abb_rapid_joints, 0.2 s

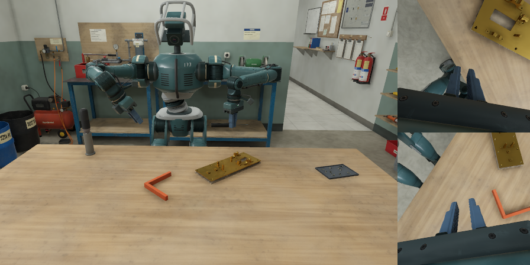R joints 98 30 -98 61 -49 91 80, 533 -132 988, -29 46 -84, 76 64 9, 21. L joints 95 75 -98 128 -91 87 103, 347 294 901, 0 0 -100, 76 -65 0, 14. Torso joints 344. Base. Camera 1590 131 1347, -93 -1 -37, -1 100 0
T_ROB_R: MoveAbsJ [98.4,29.8,-97.8,61.3,-48.8,91.1,80.0], vmax, fine, tool0;
T_ROB_R: g_MoveTo 21.1;
T_ROB_L: MoveAbsJ [95.1,74.6,-97.8,128.1,-90.8,86.9,102.5], vmax, fine, tool0;
T_ROB_L: g_MoveTo 13.8;
Set_torso [343.8];
Set_base [0.0,0.0,0.0];

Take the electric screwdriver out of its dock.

T_ROB_R: MoveAbsJ [98.5,29.8,-97.8,61.3,-48.8,91.1,80.0], vmax, fine, tool0;
Set_base [-0.9,-22.4,0.1];
